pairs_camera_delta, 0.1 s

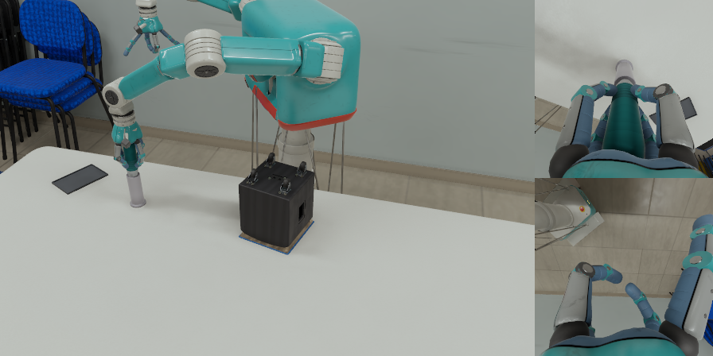R -397 -439 1834, 0 83 55, -51 -47 72, 11, tips 0 -12 111, 96 0 108, 0 12 111, -94 0 110. L -390 -48 1517, 1 84 54, -54 46 -71, 28, tips 0 21 122, 21 0 123, 0 -21 123, -22 0 123. Base. Camera 1693, -1 -84 -55

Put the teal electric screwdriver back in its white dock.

R: position x=+0 y=+0 z=+0 grip=+1 thumb thumb_x=+0 thumb_y=+0 thumb_z=+0 index index_x=-1 index_y=+0 index_z=+1 middle middle_x=+0 middle_y=+0 middle_z=+0 ring ring_x=-3 ring_y=+0 ring_z=-3 | L: position x=+0 y=+1 z=+2 rotation rx=+0.1 ry=+0.1 rz=-0.1 grip=+4 thumb thumb_x=+0 thumb_y=+2 thumb_z=+0 index index_x=+2 index_y=+0 index_z=+0 middle middle_x=+0 middle_y=-3 middle_z=+0 ring ring_x=-2 ring_y=+0 ring_z=+0 | base forward=+0 left=+0 turn_left=+0.0
